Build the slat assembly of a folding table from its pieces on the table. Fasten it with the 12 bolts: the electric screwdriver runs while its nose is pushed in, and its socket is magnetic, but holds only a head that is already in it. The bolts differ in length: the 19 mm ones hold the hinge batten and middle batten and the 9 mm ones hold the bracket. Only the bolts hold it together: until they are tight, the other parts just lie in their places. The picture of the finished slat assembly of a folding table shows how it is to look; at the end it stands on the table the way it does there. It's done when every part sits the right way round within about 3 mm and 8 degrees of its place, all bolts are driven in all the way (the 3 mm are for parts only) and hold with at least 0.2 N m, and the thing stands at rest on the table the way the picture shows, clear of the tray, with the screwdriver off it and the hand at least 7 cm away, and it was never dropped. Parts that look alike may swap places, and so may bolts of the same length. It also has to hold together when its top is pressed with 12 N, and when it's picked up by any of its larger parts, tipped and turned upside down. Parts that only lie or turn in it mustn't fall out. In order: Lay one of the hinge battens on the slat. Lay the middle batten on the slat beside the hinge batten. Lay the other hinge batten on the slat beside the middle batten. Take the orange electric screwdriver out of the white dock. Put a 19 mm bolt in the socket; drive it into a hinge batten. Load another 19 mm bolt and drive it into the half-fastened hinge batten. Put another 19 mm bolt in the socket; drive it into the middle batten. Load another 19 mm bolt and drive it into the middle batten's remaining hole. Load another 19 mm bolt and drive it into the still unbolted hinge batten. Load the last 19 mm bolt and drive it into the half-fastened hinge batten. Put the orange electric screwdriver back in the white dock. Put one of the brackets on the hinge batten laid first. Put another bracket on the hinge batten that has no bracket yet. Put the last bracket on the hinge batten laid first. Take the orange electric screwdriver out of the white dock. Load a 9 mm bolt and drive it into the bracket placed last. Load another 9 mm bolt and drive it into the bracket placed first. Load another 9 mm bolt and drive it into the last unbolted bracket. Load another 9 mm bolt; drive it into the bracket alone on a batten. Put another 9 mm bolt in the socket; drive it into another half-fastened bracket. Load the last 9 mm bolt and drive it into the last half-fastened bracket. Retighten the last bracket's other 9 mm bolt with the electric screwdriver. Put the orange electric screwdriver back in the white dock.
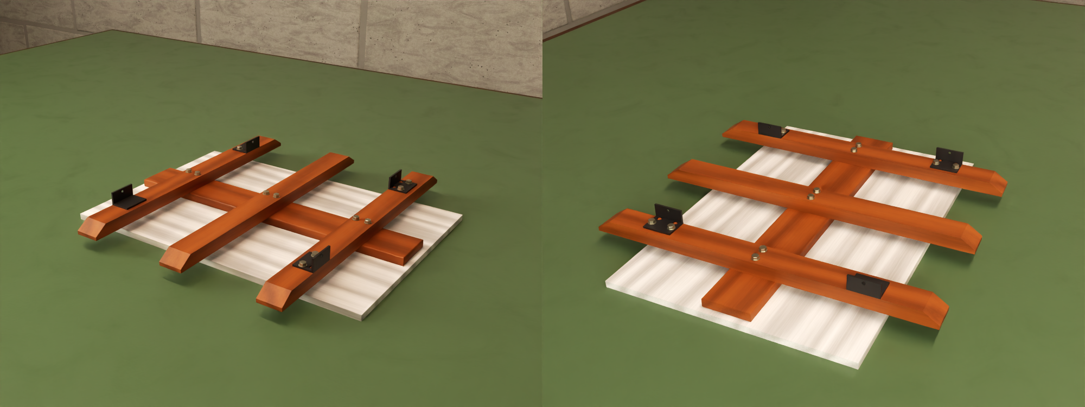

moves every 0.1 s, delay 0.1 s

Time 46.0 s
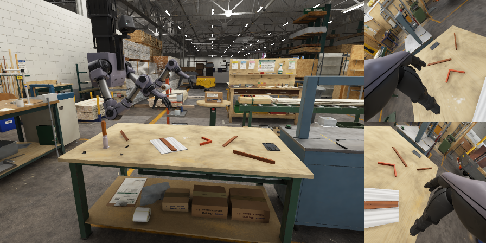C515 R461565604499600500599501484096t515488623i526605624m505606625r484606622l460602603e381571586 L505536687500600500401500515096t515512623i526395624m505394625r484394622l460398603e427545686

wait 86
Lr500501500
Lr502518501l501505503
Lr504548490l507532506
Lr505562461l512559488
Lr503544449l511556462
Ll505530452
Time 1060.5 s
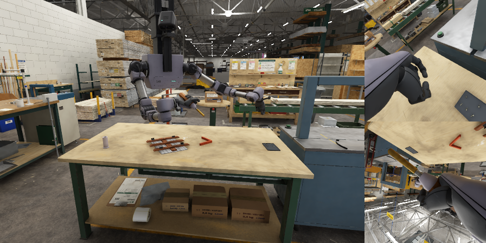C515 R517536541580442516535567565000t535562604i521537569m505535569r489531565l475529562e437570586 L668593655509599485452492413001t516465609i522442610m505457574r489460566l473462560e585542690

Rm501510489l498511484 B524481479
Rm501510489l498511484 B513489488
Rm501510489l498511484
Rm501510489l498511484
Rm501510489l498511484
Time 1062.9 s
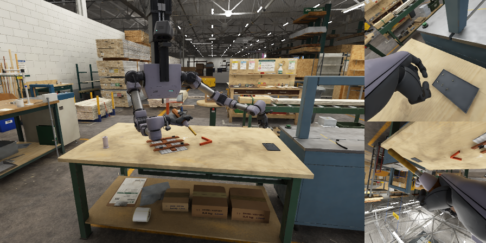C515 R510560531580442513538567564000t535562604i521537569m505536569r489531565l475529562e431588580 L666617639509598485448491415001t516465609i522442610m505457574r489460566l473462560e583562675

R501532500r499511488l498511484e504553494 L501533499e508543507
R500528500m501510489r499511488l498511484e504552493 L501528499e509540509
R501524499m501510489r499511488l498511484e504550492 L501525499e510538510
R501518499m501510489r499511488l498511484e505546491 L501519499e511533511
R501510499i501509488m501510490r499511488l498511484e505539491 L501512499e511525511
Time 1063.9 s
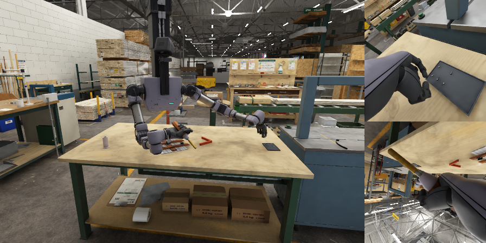C515 R510577531581442513538567564000t535562604i521537569m505536569r489531565l475529562e432612579 L666634638509598485448491415001t516465609i522442610m505457574r489460566l473462560e584583677

Rm501510490r499511488l498511484
Rm501510490r499511488l498511484
Rm501510490r499511488l498511484
Rm501510489r499511488l498511484
Rm501510489r499511488l498511484
Rm501510489r499511488l498511484
Rm501510490r499511488l498511484
Rm501510490r499511488l498511484
Rm501510490r499511488l498511484
Rm501510489r499511488l498511484
Rm501510489r499511488l498511484
Rm501510489r499511488l498511484
Rr499511488l498511484
Rm501510490r499511488l498511484
Rm501510490r499511488l498511484
Rm501510490r499511488l498511484
Rm501510489r499511488l498511484
Rm501510489r499511488l498511484
Rm501510489r499511488l498511484
Rm501510490r499511488l498511484
Rm501510490r499511488l498511484
Rm501510490r499511488l498511484
Rm501510489r499511488l498511484
Rm501510489r499511488l498511484
Rm501510489r499511488l498511484
Rr499511488l498511484
Rm501510490r499511488l498511484
Rm501510490r499511488l498511484
Rm501510490r499511488l498511484
Rm501510489r499511488l498511484
Ri501510488m501510489r499511488l498511484
Ri501510488m501510489r499511488l498511484
Ri501510488m501510490r499511488l498511484
Ri501510488m501510490r499511488l498511484
Ri501510488m501510489r499511488l498511484
Ri501510488m501510489r499511488l498511484
Ri501510488m501510489r499511488l498511484
Ri501510488m501510489r499511488l498511484
Ri501510488m501510490r499511488l498511484
Ri501510488m501510490r499511488l498511484
Ri501510488m501510490r499511488l498511484
Ri501510488m501510489r499511488l498511484
Ri501510488m501510489r499511488l498511484
Ri501510488m501510489r499511488l498511484
Ri501510488m501510489r499511488l498511484
Ri501510488m501510489r499511488l498511484
Ri501510488m501510490r499511488l498511484
Ri501510488m501510490r499511488l498511484
Ri501510488m501510490r499511488l498511484
Ri501510488m501510489r499511488l498511484
Ri501510488m501510489r499511488l498511484
Ri501510488m501510489r499511488l498511484
Ri501510488m501510489r499511488l498511484
Ri501510488m501510489r499511488l498511484
Ri501510488m501510489r499511488l498511484
Ri501510488m501510490r499511488l498511484
Ri501510488m501510490r499511488l498511484
Ri501510488m501510490r499511488l498511484
Ri501510488m501510489r499511488l498511484
Ri501510488m501510489r499511488l498511484
Ri501510488m501510489r499511488l498511484
Ri501510488m501510489r499511488l498511484
Ri501510488m501510489r499511488l498511484
Ri501510488m501510490r499511488l498511484
Ri501510488m501510490r499511488l498511484
Ri501510488m501510490r499511488l498511484
Ri501510488m501510489r499511488l498511484
Ri501510488m501510489r499511488l498511484
Ri501510488m501510489r499511488l498511484
Ri501510488m501510489r499511488l498511484
Ri501510488m501510489r499511488l498511484
Ri501510488m501510489r499511488l498511484
Ri501510488m501510490r499511488l498511484 L500501500500503501500t500502500i500498500
Ri501510488m501510490r499511487l498511484 L499504501501511502500t500506500i501494500
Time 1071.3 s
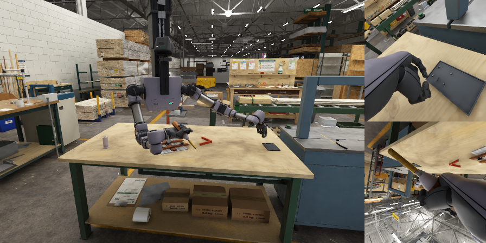C515 R510577531581442513538567564000t535562604i521537569m505535569r489531565l475529562e432611579 L666635638508598485448491415001t516466609i522442610m505457574r489460566l473462560e584583677

Ri501510488m501510490r499511487l498511484 L499506501502518503500t500509501i501491500
Ri501510488m501510489r499511488l498511484 L498507501503522504500t500511501i501490500
Ri501510488m501510489r499511488l498511484 L498507501503523505500t500511500i501489500
Ri501510488m501510489r499511488l498511484 L498508502503524505500t500511500i501489500
Ri501510488m501510490r499511488l498511484 L499508503502523505500t500511504i501489505
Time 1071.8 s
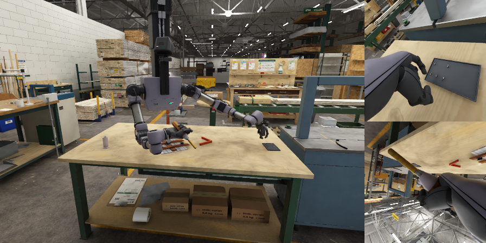C515 R510577531581442513538567564000t535562604i521537569m505535569r489531564l475529562e432611579 L665638639498599488426491433019t516477609i523430610m505457574r489460566l473462560e585579684

Ri501510488m501510490r499511488l498511484 L498508502502523505500t500511510i501489510
Ri501510488m501510490r499511488l498511484 L498509501502520504500t499509510i500492510
Ri501510488m501510489r499511488l498511484 L498513501501515503500i500495507
Ri501510488m501510489r499511488l498511484 L499516502501508502500i500499503
Ri501510488m501510489r499511488l498511484 L500515501t500501501i500500501
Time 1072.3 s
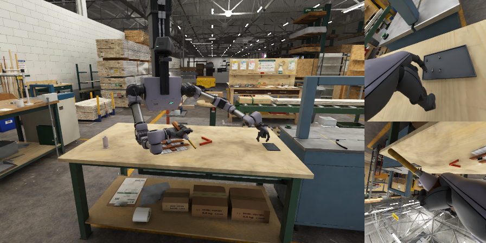C515 R510577531581442513538567564000t535562604i521537569m505536569r489531564l475529562e432611579 L663642640488599494408486464042t515493619i524414621m505457574r489460566l473462560e586573689

Ri501510488m501510489r499511488l498511484 L500511498
Ri501510488m501510490r499511488l498511484 L499506496
Ri501510488m501510490r499511488l498511484 L499502495
Ri501510488m501510490r499512488l498511484 L498500494
Ri501510488m501510489r499512488l498511484 L498500494
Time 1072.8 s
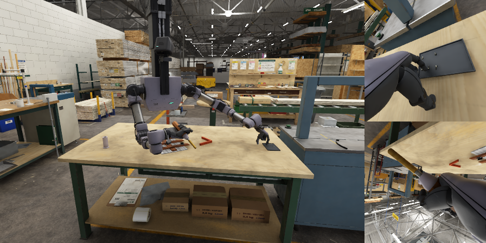C515 R510577531581442513538567564000t535562604i521537569m505536569r489531564l475529562e432611579 L663647640487599495407486466043t515494620i524414622m505457574r489460566l473462560e584579687

Ri501510488m501510489r499512488l498511484 L498500493
Ri501510488m501510489r499511488l498511484 L500500494
Ri501510488m501510489r499511488l498511484 L501500494
Ri501510488m501510490r499511488l498511484 L502500494
Ri501510488m501510490r499511488l498511484 L502500494
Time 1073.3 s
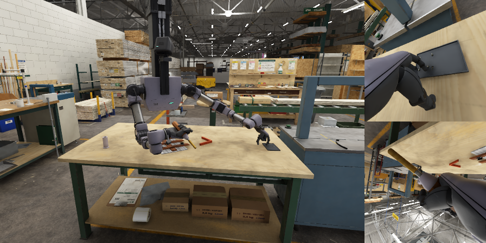C515 R510577531581442513538567564000t535562604i521537569m505535569r489531564l475529562e432611579 L663647637487599495407486466043t515494620i524414622m505457574r489460566l473462560e583582684

Ri501510488m501510490r499511488l498511484 L502500495
Ri501510488m501510489r499511488l498511484 L503500496
Ri501510488m501510489r499511488l498511484 L504500495
Ri501510488m501510489r499511488l498511484 L504501496
Ri501510488m501510489r499511488l498511484 L504500496
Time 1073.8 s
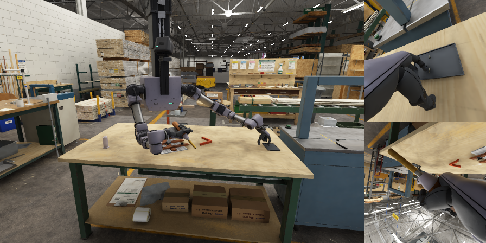C515 R510577531581442513538567564000t535562604i521537569m505536569r489531564l475529562e432611579 L664647634487599495407486466043t515494620i524414622m505457574r489460566l473462560e582585679

Ri501510488m501510490r499512488l498511484 L504500497
Ri501510488m501510490r499512488l498511484 L503499498i500499500
Ri501510488m501510490r499512488l498511484 L501496499
Ri501510488m501510489r499511488l498511484 L500492500t500498497i500502497
Ri501510488m501510489r499511488l498511484 L501488501t501494492i500506492
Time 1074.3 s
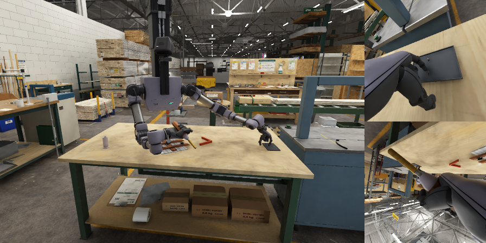C515 R510577531581442513538567564000t535562604i521537569m505536569r489531565l475529562e432611579 L666646633487599495407486466043t515494620i524414622m505457574r489460566l473462560e582586677

Ri501510488m501510489r499511488l498511484 L503487502499500499500t501491488i500509488
Ri501510488m501510489r499511488l498511484 L507492505497500498500t500490491i499509491
Ri501510488m501510490r499511488l498511484 L510497508496500497500t499490495i499509495
Ri501510488m501510490r499511488l498511484 L513500510496500497500t500489499i499510499
Ri501510488m501510490r499512488l498511484 L514500509496499497500t500489500i499511500
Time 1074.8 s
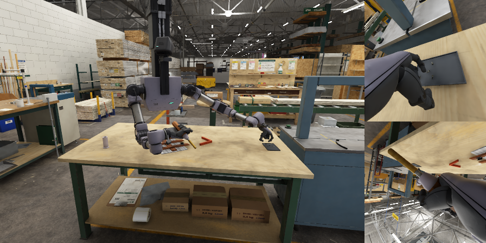C515 R510577531581442513538567564000t535562604i521537569m505536569r489531564l475529562e432611579 L668642635489599492407487466025t515482609i523426610m505457574r489460566l473462560e584581681

Ri501510488m501510489r499511488l498511484 L514501509495499496500t500490500i499511500
Ri501510488m501510489r499511488l498511484 L513501509495499496500t500494500i500505500
Ri501510488m501510489r499511488l498511484 L512500510496500496500t500496500i499505500
Ri501510488m501510489r499512488l498511484 L511500508496500497500t500497500i500503500
Ri501510488m501510489r499512488l498511484 L506500505t500503499i499505499r500500499
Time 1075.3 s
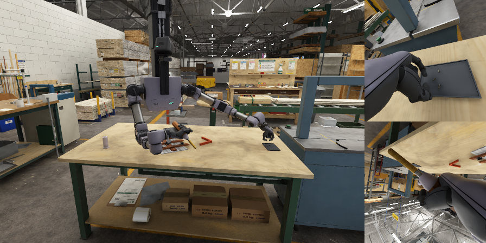C515 R510577531581442513538567564000t535562604i521537569m505536569r489531564l475529562e432611579 L675642640495599485406490466006t515468609i522439610m505457574r489460566l473462560e585578684

Ri501510488m501510490r499511488l498511484 Lt501493495i499513493m500500497r500500497l500500498
Ri501510488m501510490r499511488l498511484 Lt503484490i499518488
Ri501510488m501510490r499511488l498511484 Lt503483491i499515490m500500497r500500497l500500497
Ri501510488m501510489r499512488l498511484 Lt500503503i501491506m500500502r500500502l500500501
Ri501510488m501510489r499512488l498511484 Lt499504504m500500503l500500502
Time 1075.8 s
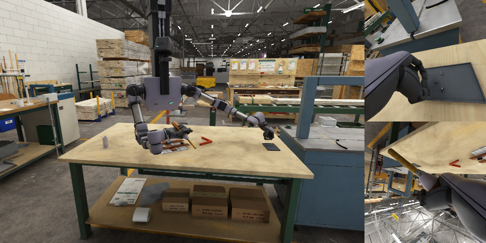C515 R510577531581442513538567564000t535562604i521537569m505536569r489531565l475529562e432611579 L677642641497598482406491466000t516461604i521451604m505457571r489460563l473462557e586577685

Ri501510488m501510489r499512488l498511484 Lt499504504
Ri501510488m501510489r499511488l498511484
Ri501510488m501510489r499511488l498511484 Li500499500
Ri501510488m501510490r499512488l498511484
Ri501510488m501510490r499512488l498511484
Ri501510488m501510490r499512488l498511484
Ri501510488m501510489r499511488l498511484
Ri501510488m501510489r499511488l498511484
Ri501510488m501510489r499511488l498511484
Ri501510488m501510489r499512488l498511484
Ri501510488m501510489r499512488l498511484
Ri501510488m501510490r499512488l498511484
Ri501510488m501510490r499511488l498511484
Ri501510488m501510490r499511488l498511484
Ri501510488m501510489r499511488l498511484
Ri501510488m501510489r499512488l498511484
Ri501510488m501510489r499512488l498511484
Ri501510488m501510489r499512488l498511484
Ri501510488m501510489r499511488l498511484
Ri501510488m501510490r499511488l498511484
Ri501510488m501510490r499511488l498511484
Ri501510488m501510490r499512488l498511484
Ri501510488m501510489r499512488l498511484
Ri501510488m501510489r499511488l498511484
Ri501510488m501510489r499511488l498511484
Ri501510488m501510489r499511488l498511484
Ri501510488m501510490r499512488l498511484
Ri501510488m501510490r499512488l498511484
Ri501510488m501510490r499512488l498511484
Ri501510488m501510489r499511488l498511484
Ri501510488m501510489r499511488l498511484
Ri501510488m501510489r499511488l498511484
Ri501510488m501510489r499512488l498511484
Ri501510488m501510489r499512488l498511484
Ri501510488m501510490r499512488l498511484
Ri501510488m501510490r499511488l498511484
Ri501510488m501510490r499511488l498511484
Ri501510488m501510489r499511488l498511484
Ri501510488m501510489r499512488l498511484
Ri501510488m501510489r499512488l498511484
Ri501510488m501510489r499512488l498511484
Ri501510488m501510489r499511488l498511484
Ri501510488m501510490r499511488l498511484
Ri501510488m501510490r499511488l498511484
Ri501510488m501510490r499512488l498511484
Ri501510488m501510489r499512488l498511484
Ri501510488m501510489r499511488l498511484
Ri501510488m501510489r499511488l498511484
Ri501510488m501510489r499511488l498511484
Ri501510488m501510489r499512488l498511484
Ri501510488m501510490r499512488l498511484
Ri501510488m501510490r499512488l498511484
Ri501510488m501510490r499511488l498511484
Ri501510488m501510489r499511488l498511484
Ri501510488m501510489r499511488l498511484
Ri501510488m501510489r499512488l498511484
Ri501510488m501510489r499512488l498511484
Ri501510488m501510489r499512488l498511484
Ri501510488m501510490r499511488l498511484
Ri501510488m501510490r499511488l498511484
Ri501510488m501510490r499512488l498511484
Ri501510488m501510489r499512488l498511484
Ri501510488m501510489r499511488l498511484
Ri501510488m501510489r500511488l498511484
Ri501510488m501510489r500511488l498511484
Ri501510488m501510489r500512488l498511484
Ri501510488m501510490r500512488l498511484
Ri501510488m501510490r500512488l498511484
Ri501510488m501510490r500511488l498511484
Ri501510488m501510489r500511488l498511484
Ri501510488m501510489r500511488l498511484
Ri501510488m501510489r500512488l498511484 L501500499500499499500
Ri501510488m501510489r500512488l498511484 L501505496500493499500
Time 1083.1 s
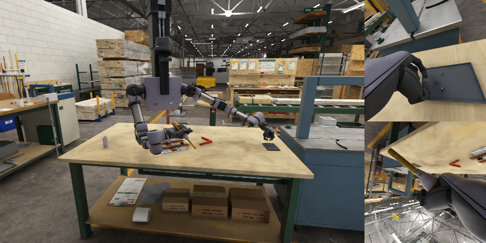C515 R510577531581442513538567564000t535562604i521537569m505536569r489531565l475529562e432611579 L677642641497598483406491466001t515465608i522442610m505457574r489460566l473462559e585577685

Ri501510488m501510489r500512488l498511484 L501511492500486500500
Ri501510488m501510490r500511488l498511484 L500517489500482500500
Ri501510488m501510490r500511488l498511484 L500519489500484500500
Ri501510488m501510490r500512488l498511484 L499516493501490500500
Ri501510488m501510489r500512488l498511484 L499511497
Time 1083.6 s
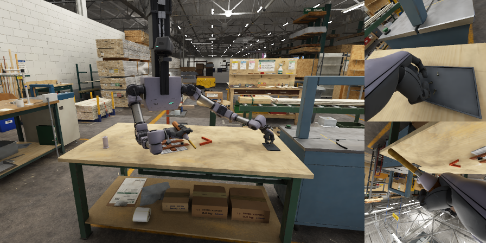C515 R510577531581442513538567564000t535562604i521537569m505536569r489531565l475529562e432611579 L677648638501598482415491447001t515465608i522442610m505457574r489460566l473462559e583587672

Ri501510488m501510489r500511488l498511484 L500507499501499499500
Ri501510488m501510489r500511488l498511484 L500506500
Ri501510488m501510489r500512488l498511484
Ri501510488m501510489r500512488l498511484
Ri501510488m501510490r500512488l498511484
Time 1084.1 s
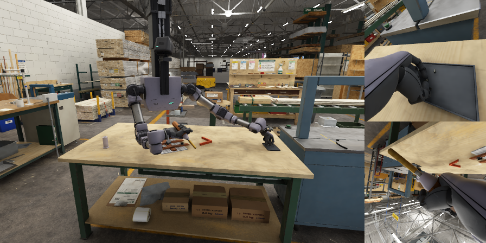C515 R510577531581442513538567564000t535562604i521537569m505535569r489531565l475529562e432611579 L677652637502599483417492444001t515465608i522442609m505457574r489460566l473462559e581590667

Ri501510488m501510490r500511488l498511484
Ri501510488m501510490r500511488l498511484 Li500499500
Ri501510488m501510489r500511488l498511484
Ri501510488m501510489r500512488l498511484 L500501500
Ri501510488m501510489r500512488l498511484
Ri501510488m501510489r500512488l498511484 L500502500
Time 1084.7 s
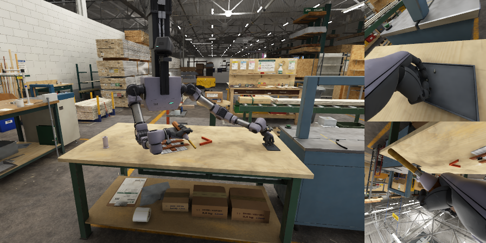C515 R510577531581442513538567564000t535562604i521537569m505536569r489531565l475529562e432611579 L677652637502599483417492444001t515465608i522442609m505457574r489460566l473462559e581590667

Ri501510488m501510489r500511488l498511484 Li500499501
Ri501510488m501510490r500511488l498511484
Ri501510488m501510490r500512488l498511484
Ri501510488m501510490r500512488l498511484 Li500498502
Ri501510488m501510489r500512488l498511484
Ri501510488m501510489r500511488l498511484
Ri501510488m501510489r500511488l498511484 Li500498502
Ri501510488m501510489r500511488l498511484
Ri501510488m501510490r500512488l498511484 Lt500498500i500501501
Ri501510488m501510490r500512488l498511484 Lt500497499i500501500m500500499l500500499
Ri501510488m501510490r500512488l498511484 Li500502499m500500497r500500497l500500498
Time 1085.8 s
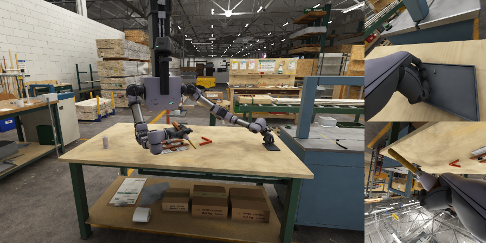C515 R510577531581442513538567564000t535562604i521537569m505536569r489531565l475529562e432611579 L677652637502599483417492444000t515465608i522443609m505457574r489460566l473462559e581590667

Ri501510488m501510489r500511488l498511484 Lt501497499i500503499l500500497
Ri501510488m501510489r500511488l498511484 Lm500500497r500500497
Ri501510488m501510489r500511488l498511484 Lm500500497r500500497l500500498
Ri501510488m501510489r500512488l498511484 Lt500499500i500501500m500500497l500500498
Ri501510488m501510489r500512488l498511484 Lt500499500m500500497r500499498
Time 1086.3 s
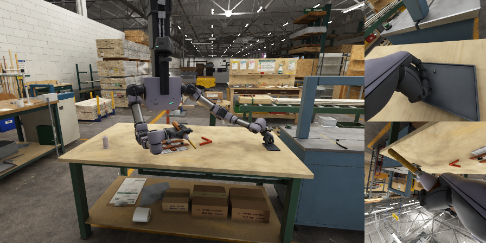C515 R510577531581442513538567564000t535562604i521537569m505536569r489531565l475529562e432611579 L677652637502599483417492444000t516461607i521446608m505456570r489460562l473462556e581590667

Ri501510488m501510490r500512488l498511484 Lt500498500r500499498l500499498
Ri501510488m501510490r500511488l498511484 Li500501500m500499498
Ri501510488m501510490r500511488l498511484
Ri501510488m501510489r500511488l498511484
Ri501510488m501510489r500512488l498511484
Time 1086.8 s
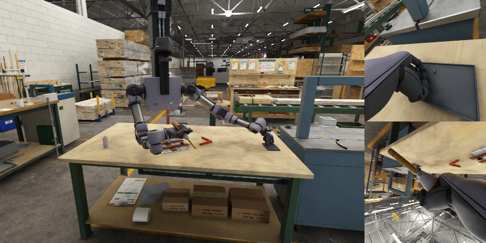C515 R510577531581442513538567564000t535562604i521537569m505536569r489531565l475529562e432611579 L677652637502599483417492444000t516460607i521447608m505456567r488459560l473461554e581590667

Ri501510488m501510489r500512488l498511484
Ri501510488m501510489r500512488l498511484
Ri501510488m501510489r500511488l498511484
Ri501510488m501510490r500511488l498511484 Lt500498499i500502499
Ri501510488m501510490r500512488l498511484 Lm500501501r500500501l500500501
Ri501510488m501510490r500512488l498511484 Lm500501502
Ri501510488m501510489r500512488l498511484 Lt500497499i500503499
Ri501510488m501510489r500511488l498511484
Ri501510488m501510489r500511488l498511484 Lt501496498i500504498m500500499l500500499
Ri501510488m501510489r500512488l498511484 Lt501495498i500505498r500500499
Ri501510488m501510489r500512488l498511484 Lt501494497m500499498l500499499
Ri501510488m501510490r500512488l498511484 L500500500i499506497m500499498r500499498l500499499
Ri501510488m501510490r500511488l498511484 L500497499t501492496i499507496m500499498l500499499
Ri501510488m501510490r500511488l498511484 L500494499m500500498r500499498l500500499
Ri501510488m501510489r500511488l498511484 L500490500t502491496i499508496m500500498l500500498
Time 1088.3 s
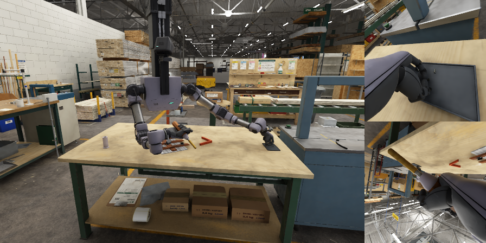C515 R510577531581442513538567564000t535562604i521537569m505536569r489531565l475529562e432611579 L677652637502599483417492444000t515460607i521448608m505455565r488458558l472460553e582590667

Ri501510488m501510489r500512488l498511484 L500491500i499508495r500499498
Ri501510488m501510489r500512488l498511484 Ll500499499
Ri501510488m501510489r500512488l498511484 Lm500500499
Ri501510488m501510489r500511488l498511484
Ri501510488m501510490r500511488l498511484 L500499500
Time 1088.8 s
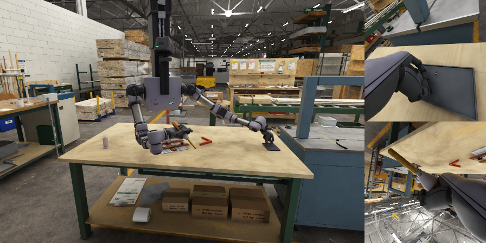C515 R510577531581442513538567564000t535562604i521537569m505535569r489531565l475529562e432611579 L677649637502599483417492444000t515459608i521448609m505455563r488457556l472460551e582589669

Ri501510488m501510490r500512488l498511484
Ri501510488m501510490r500512488l498511484
Ri501510488m501510489r500512488l498511484
Ri501510488m501510489r500511488l498511484
Ri501510488m501510489r500511488l498511484
Ri501510488m501510489r500511488l498511484
Ri501510488m501510489r500512488l498511484
Ri501510488m501510490r500512488l498511484
Ri501510488m501510490r500512488l498511484
Ri501510488m501510490r500511488l498511484 Lt503491495
Ri501510488m501510489r500511488l498511484
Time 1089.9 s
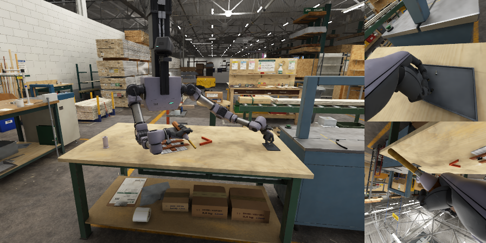C515 R510577531581442513538567564000t535562604i521537569m505536569r489531565l475529562e432611579 L677649637502599483417492444000t515459608i521448609m505455563r488457556l472460551e582589669

Ri501510488m501510489r500511488l498511484
Ri501510488m501510489r500512488l498511484
Ri501510488m501510489r500512488l498511484
Ri501510488m501510490r500512488l498511484
Ri501510488m501510490r500511488l498511484 L500502500
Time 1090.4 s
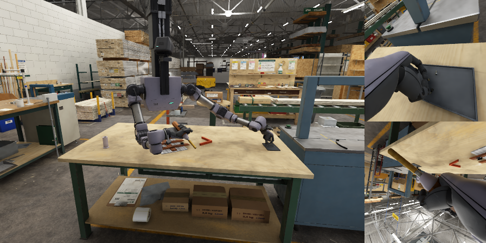C515 R510577531581442513538567564000t535562604i521537569m505535569r489531565l475529562e432611579 L677649637502599483417492444000t516460608i521448609m505455563r488457556l472460551e582589669

Ri501510488m501510490r500511488l498511484 L500505500
Ri501510488m501510489r500512488l498511484 L500507499
Ri501510488m501510489r500512488l498511484 L501507499
Ri501510488m501510489r500512488l498511484 L501505500
Ri501510488m501510489r500511488l498511484 L501503500
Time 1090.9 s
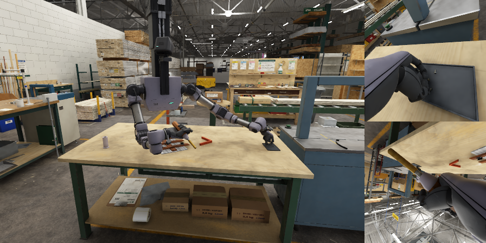C515 R510577531581442513538567564000t535562604i521537569m505536569r489531565l475529562e432611579 L677651637502599483417492444000t516460608i521448609m505455563r488457556l472460551e582590667

Ri501510488m501510489r500511488l498511484 Lt501495498i499505497
Ri501510488m501510490r500512488l498511484 Lt500499500i500501500
Ri501510488m501510490r500512488l498511484 Lt500501500i500499500
Ri501510488m501510490r500512488l498511484
Ri501510488m501510489r500511488l498511484 Lt500502500i500498500m500500501
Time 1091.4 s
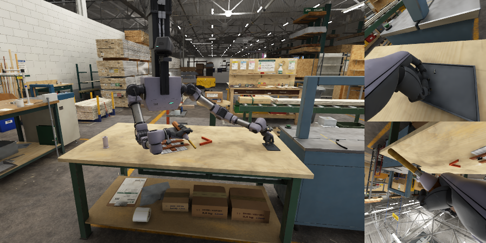C515 R510577531581442513538567564000t535562604i521537569m505536569r489531565l475529562e432611579 L677652637502599483417492444000t516460608i521447609m505455563r488457556l472460551e581590667

Ri501510488m501510489r500511488l498511484 Lt500505500i500495500m500501505r500502504l500502504
Ri501510488m501510489r500511488l498511484 Lt500504500m500501506r500501505l500501504
Ri501510488m501510489r500512488l498511484 Lr500502505l500501504
Ri501510488m501510489r500512488l498511484
Ri501510488m501510490r500512488l498511484
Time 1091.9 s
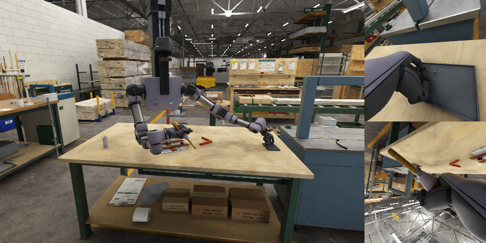C515 R510577531581442513538567564000t535562604i521537569m505535569r489531565l475529562e432611579 L677652637502599483417492444000t515464608i522443609m505457568r488458560l473461555e581590667

Ri501510488m501510490r500511488l498511484 L500498500i500500501
Ri501510488m501510490r500511488l498511484 L501494500
Ri501510488m501510489r500512488l498511484 L501490500m500500501r500500501l500501501
Ri501510488m501510489r500512488l498511484 L500486500m500500503r500500503l500501502
Ri501510488m501510489r500512488l498511484 L499485500m500500504l500501503
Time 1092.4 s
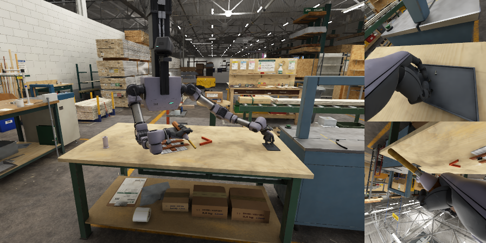C515 R510577531581442513538567564000t535562604i521537569m505536569r489531565l475529562e432611579 L677649637502599483417492444000t515465608i522442610m505456569r489459562l473462556e582589668

Ri501510488m501510489r500511488l498511484 L499487500m500500504r500500503
Ri501510488m501510489r500511488l498511484 L500490499
Ri501510488m501510490r500512488l498511484
Ri501510488m501510490r500512488l498511484
Ri501510488m501510490r500512488l498511484
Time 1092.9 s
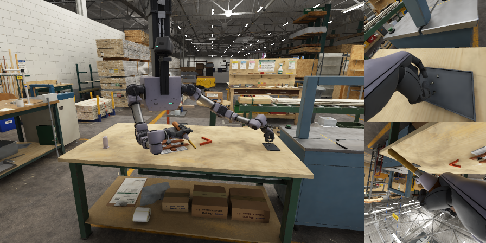C515 R510577531581442513538567564000t535562604i521537569m505536569r489531565l475529562e432611579 L677644637502599483417492444000t515465608i522442610m505457574r489459565l473462559e583586672

Ri501510488m501510489r500511488l498511484
Ri501510488m501510489r500511488l498511484
Ri501510488m501510489r500511488l498511484
Ri501510488m501510489r500512488l498511484
Ri501510488m501510489r500512488l498511484
Ri501510488m501510490r500512488l498511484
Ri501510488m501510490r500511488l498511484
Ri501510488m501510490r500511488l498511484
Ri501510488m501510489r500512488l498511484
Ri501510488m501510489r500512488l498511484
Ri501510488m501510489r500512488l498511484
Ri501510488m501510489r500511488l498511484
Ri501510488m501510489r500511488l498511484
Ri501510488m501510490r500512488l498511484
Ri501510488m501510490r500512488l498511484
Ri501510488m501510490r500512488l498511484
Ri501510488m501510489r500511488l498511484
Ri501510488m501510489r500511488l498511484
Ri501510488m501510489r500511488l498511484
Ri501510488m501510489r500512488l498511484
Ri501510488m501510489r500512488l498511484
Ri501510489m501510490r500512488l498511484
Ri501510489m501510490r500511488l498511484
Ri501510488m501510490r500511488l498511484
Ri501510488m501510489r500511488l498511484
Ri501510488m501510489r500511488l498511484
Ri501510488m501510489r500511488l498511484
Ri501510488m501510489r500511488l498511484
Ri501510488m501510489r500511488l498511484
Ri501509488m501510489r500511488l498511484
Rm501510489r500511488l498511484
Rm501510489r500511488l498511484
Rm501510489r500511488l498511484
Rm501510489r500512488l498511484
Rm501510489r500512488l498511484
Ri501509488m501510489r500511488l498511484
Rm501510489r500511488l498511484
Rm501510489r500511488l498511484
Rm501510490r500512488l498511484 L501504499499502500500
Rm501510490r500512488l498511484 L501509497499503500500
Rm501510489r500511488l498511484 L501512497499503501500
Rm501510489r500511488l498511484 L500512498
Rm501510489r500511488l498511484 L500510499500501500500
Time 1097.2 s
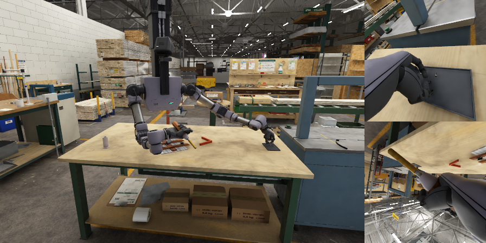C515 R510577531581442513538567564000t535562604i521537569m505536569r489531565l475529562e432611579 L678647636501598482416491447000t515465608i522442610m505457574r489459566l473462559e583588670

Rm501510489r500511488l498511484 L500508500
Rm501510489r500512488l498511484 L500507500
Rm501510489r500512488l498511484 L500506500
Rm501510489r500511488l498511484
Rm501510490r500511488l498511484 L500501499
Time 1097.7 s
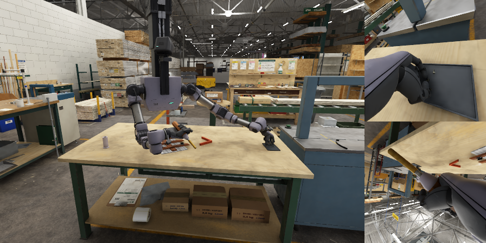C515 R510577531581442513538567564000t535562604i521537569m505536569r489531565l475529562e432611579 L677652636501598482415491448000t515465608i522442610m505457574r489459566l473462559e582589667

Ri500509488m501510490r500511488l498511484 Li500499500
Rm501510489r500512488l498511484
Rm501510489r500511488l498511484
Rm501510489r500511488l498511484
Rm501510489r500511488l498511484
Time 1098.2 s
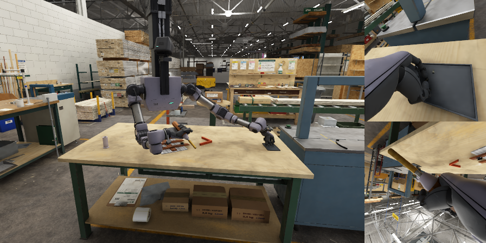C515 R510577531581442513538567564000t535562604i521537569m505536569r489531565l475529562e432611579 L677652636501598482415491448000t515465608i522442609m505457574r489459566l473462559e582590667

Ri500509488m501510489r500512488l498511484
Ri500509488m501510489r500512488l498511484 L500501500
Ri500509488m501510490r500511488l498511484
Ri500509488m501510490r500511488l498511484
Ri500509488m501510489r500511488l498511484 L500502500
Ri500509488m501510489r500511488l498511484 Li500499501
Ri500509488m501510489r500511488l498511484
Ri500509488m501510489r500512488l498511484
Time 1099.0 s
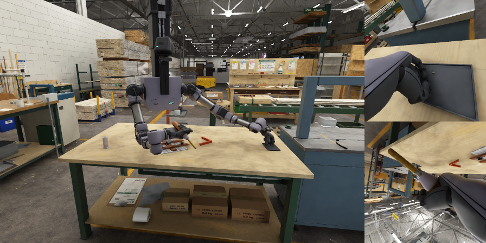C515 R510577531581442513538567564000t535562604i521537569m505536569r489531565l475529562e432611579 L678652636501598482415491448000t515465608i522443609m505457574r489459566l473462559e582590667

Ri500509488m501510489r500512488l498511484 Li500498502
Ri500509488m501510489r500511488l498511484
Ri500509488m501510490r500511488l498511484 Li500499501
Ri500509488m501510490r500511488l498511484 Lt500497499i500501499m500500499r500500499
Ri500509488m501510489r500512488l498511484 Li500502499m500500497r500500497l500500498
Ri500509488m501510489r500511488l498511484
Ri500509488m501510489r500511488l498511484 Lm500500497r500500497l500500497
Ri500509488m501510489r500511488l498511484 Lt500499500m500500497r500500497
Ri500509488m501510489r500512488l498511484 Li500501501m500500497l500500498
Ri500509488m501510489r500512488l498511484 Lt500499500m500500497r500499498l500499498
